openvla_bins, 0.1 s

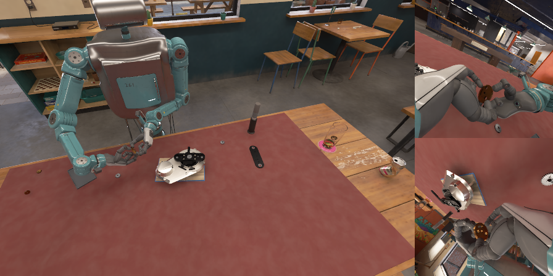R -356 56 940, 75 -64 16, 27 51 82, 22, tips 16 21 107, 17 72 108, 6 45 63. L -360 67 938, -70 69 -16, -65 -53 55, 24, tips 17 -20 106, 17 -73 107, 6 -45 63. Base. Camera 850, 1 -70 -71

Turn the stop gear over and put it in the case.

128 128 128 128 128 128 19 128 128 128 128 128 128 128 128 128 128 128 128 128 128 128 74 128 128 128 128 128 128 128 128 128 128 128 128
